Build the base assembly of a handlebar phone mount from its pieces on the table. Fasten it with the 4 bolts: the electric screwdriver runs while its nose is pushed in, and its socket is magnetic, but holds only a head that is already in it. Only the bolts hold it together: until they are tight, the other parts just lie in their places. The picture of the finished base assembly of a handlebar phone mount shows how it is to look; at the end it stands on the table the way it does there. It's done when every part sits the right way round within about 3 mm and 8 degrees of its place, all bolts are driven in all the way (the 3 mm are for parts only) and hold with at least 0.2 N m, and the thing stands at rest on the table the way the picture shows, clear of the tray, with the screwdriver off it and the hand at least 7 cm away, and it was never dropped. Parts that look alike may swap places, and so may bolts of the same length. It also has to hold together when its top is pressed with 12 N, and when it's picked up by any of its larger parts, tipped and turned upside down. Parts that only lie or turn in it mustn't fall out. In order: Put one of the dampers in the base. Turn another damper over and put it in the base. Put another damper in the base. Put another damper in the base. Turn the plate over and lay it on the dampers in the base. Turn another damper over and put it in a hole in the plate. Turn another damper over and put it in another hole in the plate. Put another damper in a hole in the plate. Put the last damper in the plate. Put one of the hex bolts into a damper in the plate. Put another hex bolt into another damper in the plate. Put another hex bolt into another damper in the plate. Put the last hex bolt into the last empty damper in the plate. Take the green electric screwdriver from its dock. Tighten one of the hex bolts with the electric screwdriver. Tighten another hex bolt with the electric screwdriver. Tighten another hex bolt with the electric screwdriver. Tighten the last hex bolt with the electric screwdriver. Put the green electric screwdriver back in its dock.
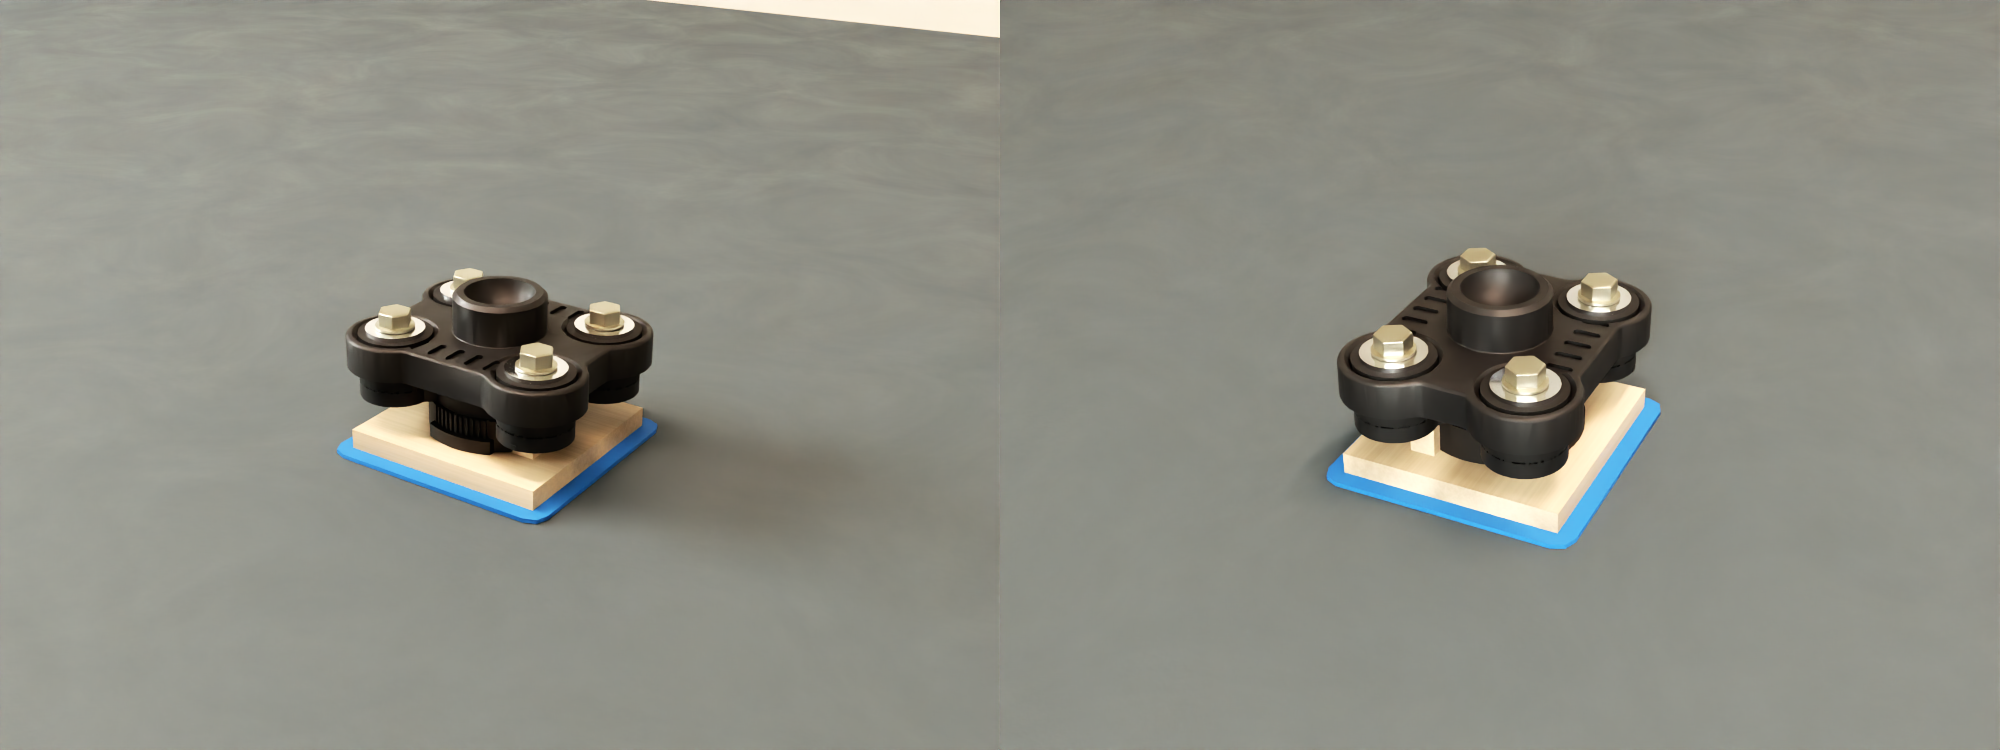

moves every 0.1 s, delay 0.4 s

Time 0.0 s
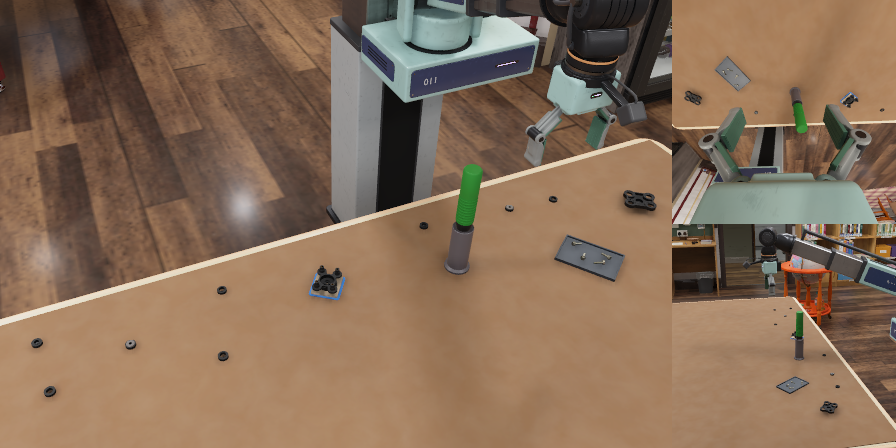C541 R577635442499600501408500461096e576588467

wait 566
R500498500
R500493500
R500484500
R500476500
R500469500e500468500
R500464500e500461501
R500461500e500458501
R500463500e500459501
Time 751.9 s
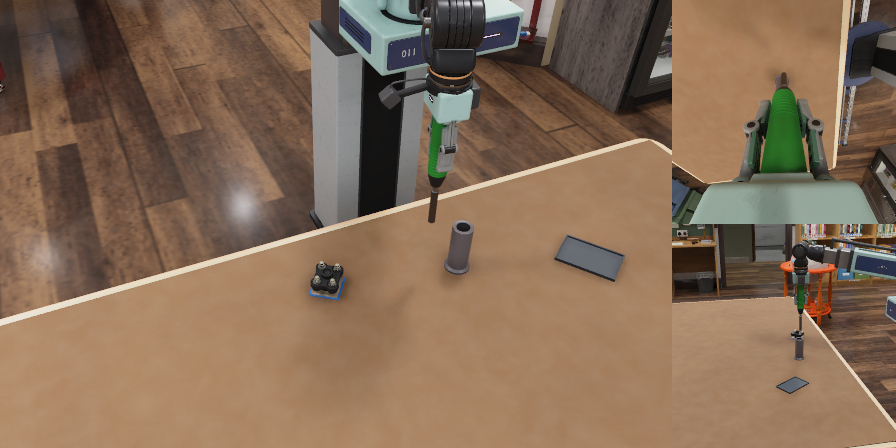C541 R536655471501600501479500598033e540603494

R441516492
R442515493
R445514494
R455511496
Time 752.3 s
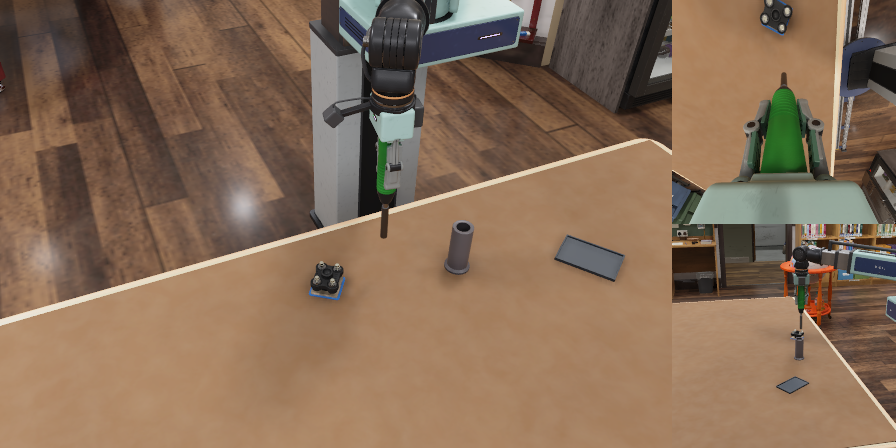C541 R515662468501600500479500598033e522608491

R468507497
R482504498
hold
hold
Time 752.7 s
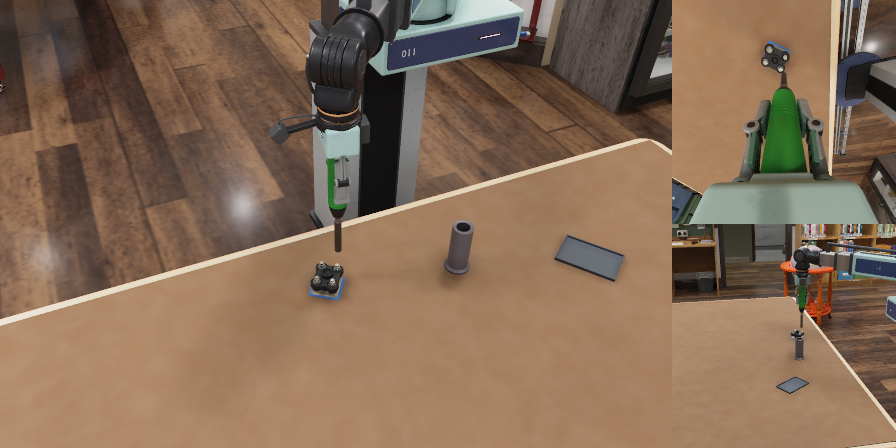C541 R495667465501600500479500598033e505613488

hold
hold
hold
hold
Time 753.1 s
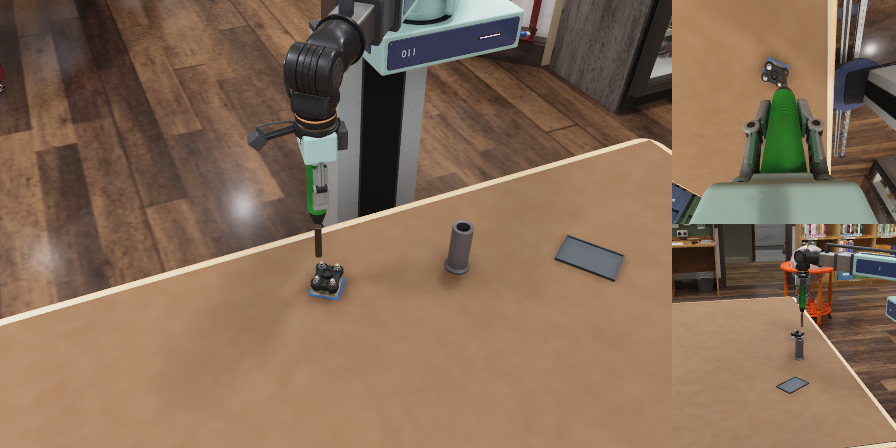C541 R489669465501600500479500598033e498615487

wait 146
R502503500
R504507501
R505510501
R504509501
R502508500
R500507500
R500506500
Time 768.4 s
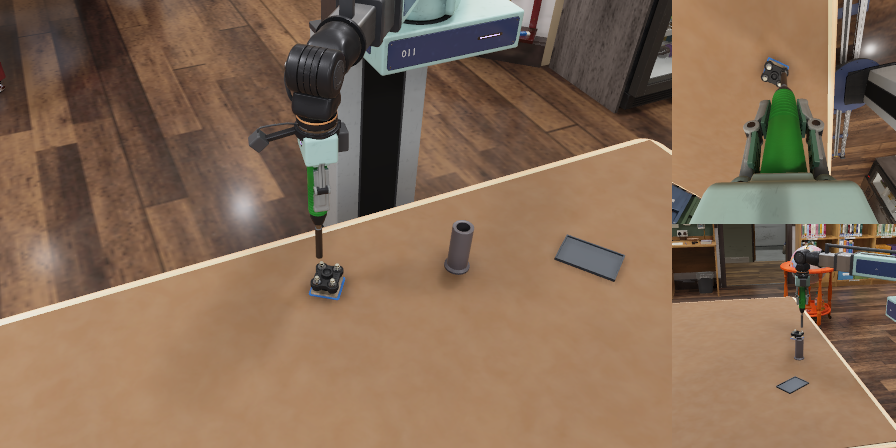C541 R489670465501600500479500598033e499616487

R499505500
R500506500500500499500
R500507500
hold
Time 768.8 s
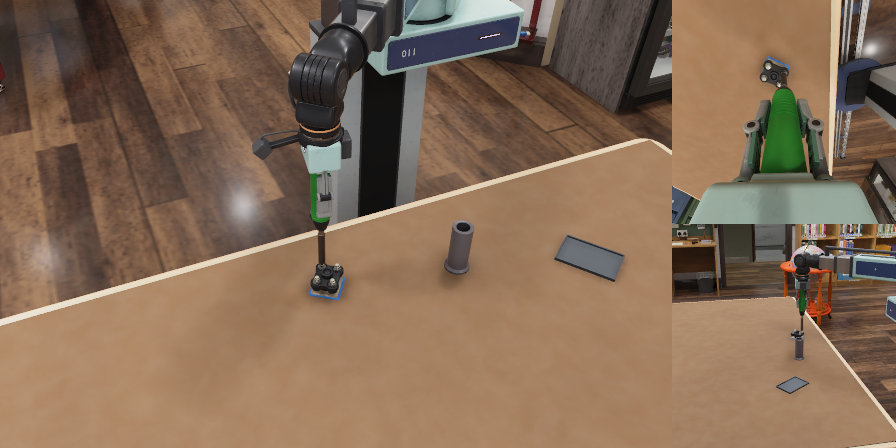C541 R490674465501600500479500598033e500618487

hold
hold
hold
hold
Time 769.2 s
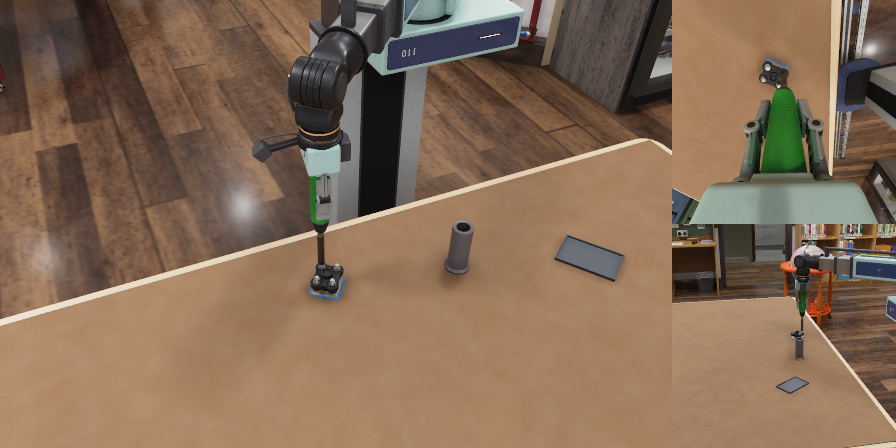C541 R490675465501600500479500598033e499620487

hold
hold
hold
hold
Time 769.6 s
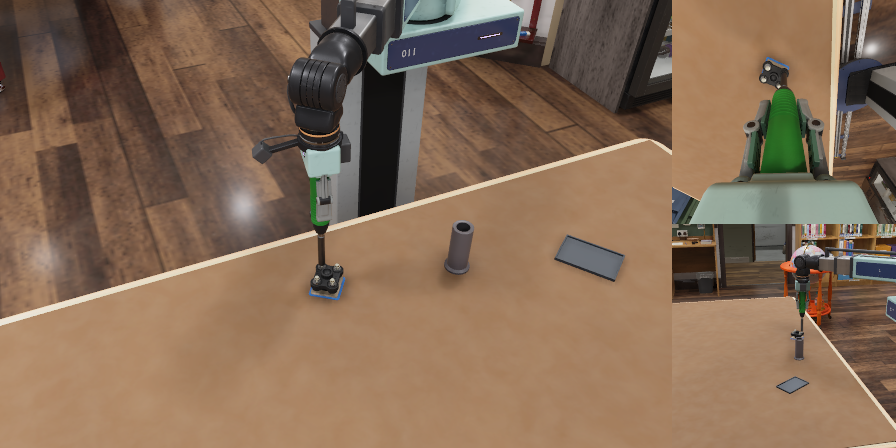C541 R490675465501600500479500598033e499620487

hold
R500504500
R500505500
R500506500
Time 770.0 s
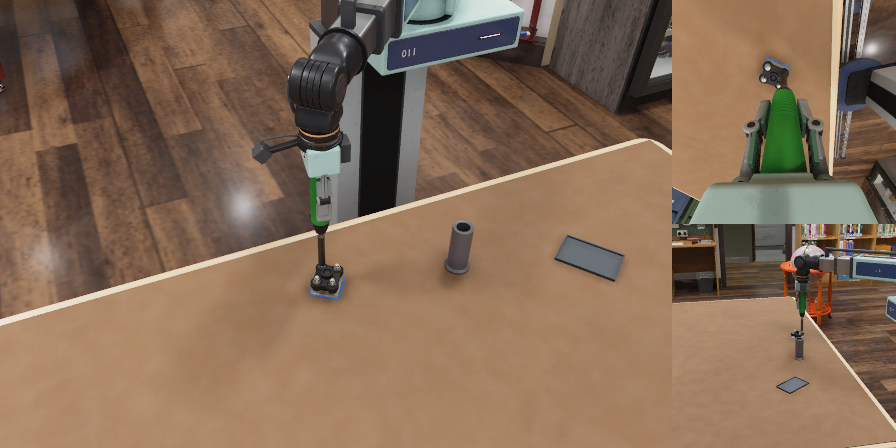C541 R490675465501600500479500598033e499620487

hold
hold
hold
hold
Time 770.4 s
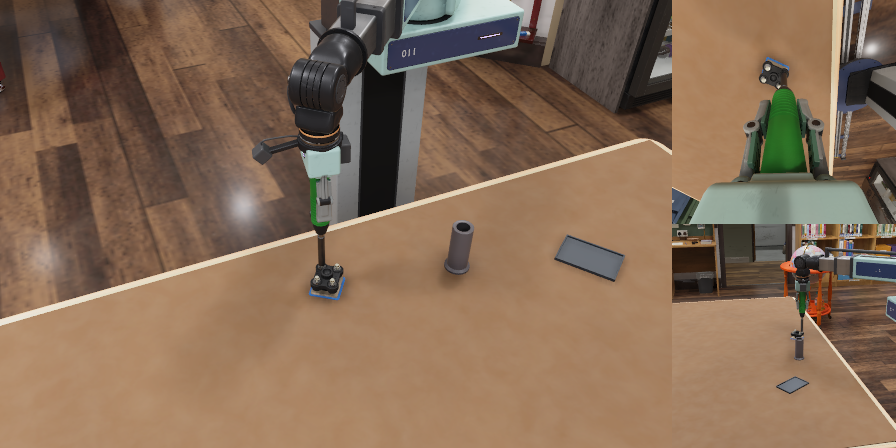C541 R490676465501600500479500598033e499620487

hold
R500504500
hold
hold
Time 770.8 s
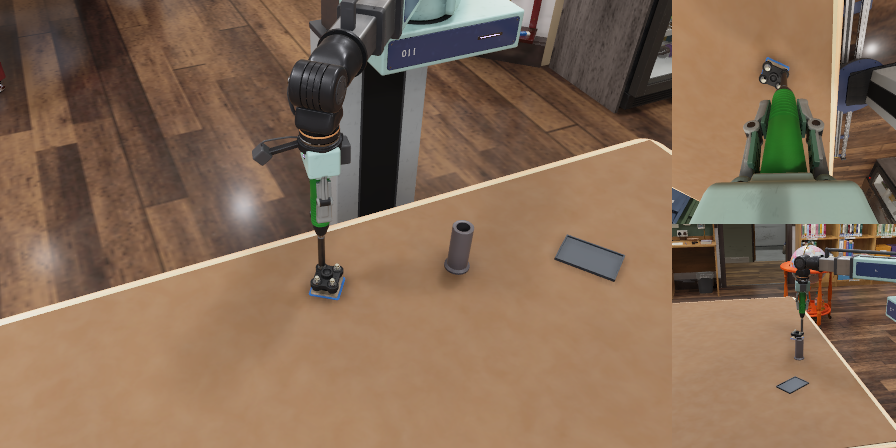C541 R490676465501600500479500598033e499621487

hold
R500504500
hold
R501505500
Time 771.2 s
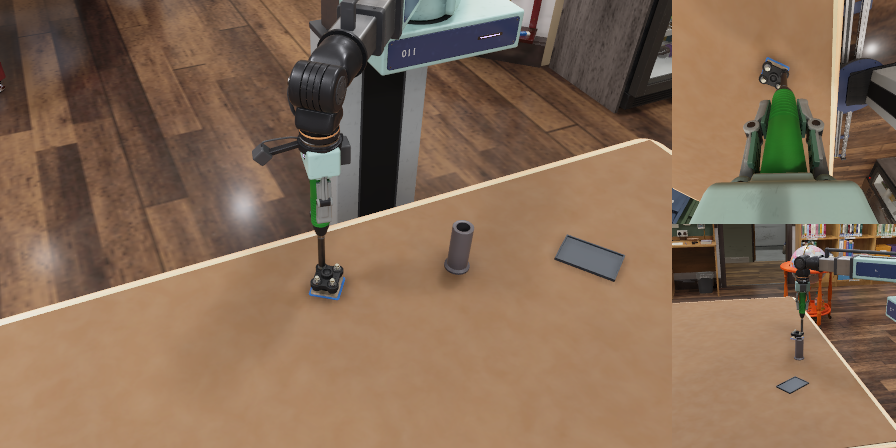C541 R490676465501600500478500598033e499621487

hold
hold
R500504500
hold
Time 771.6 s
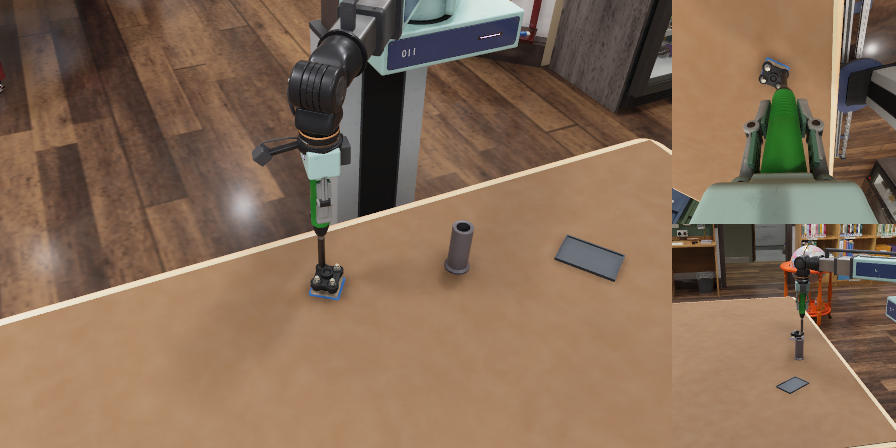C541 R490677465501600500479500598033e499621487

hold
R500504500
hold
hold
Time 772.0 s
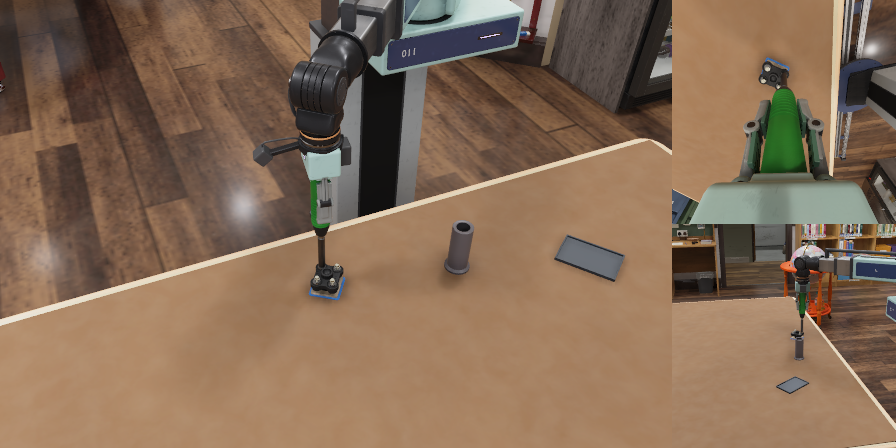C541 R490677465501600500478500598033e499621487

hold
hold
R500504500
hold
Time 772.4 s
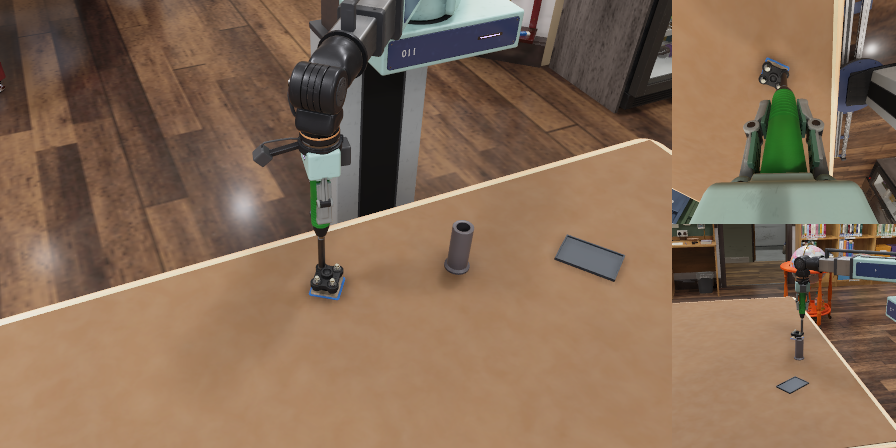C541 R490677465501600500478500598033e499621487

hold
R500504500
hold
hold
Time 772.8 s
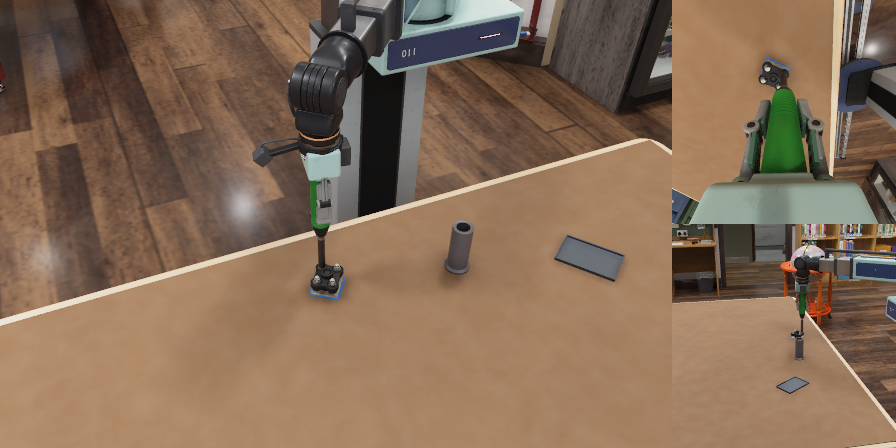C541 R490677465501600500478500598033e499621487

R500504500
hold
R500505500
hold
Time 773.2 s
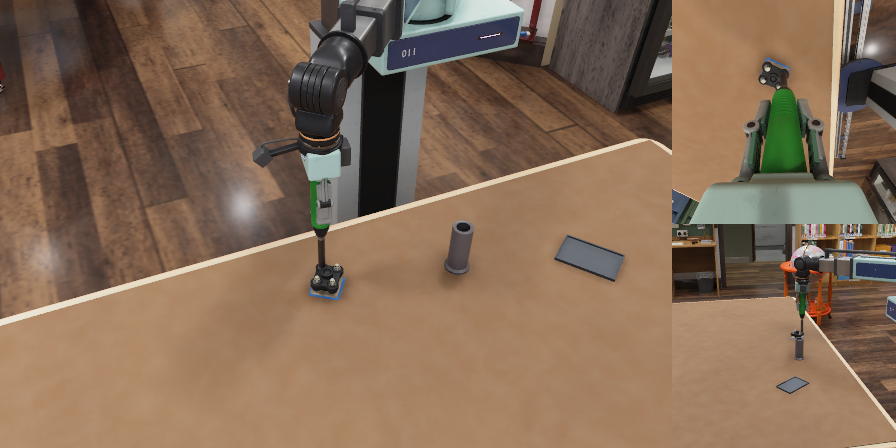C541 R490677465501600500478500598033e499621487

hold
hold
hold
hold
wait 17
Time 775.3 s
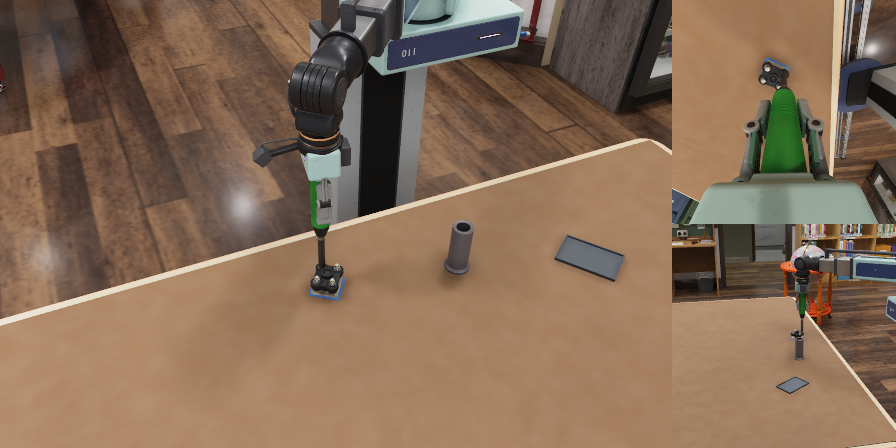C541 R490677465501600500479500598033e499621487

hold
hold
hold
hold
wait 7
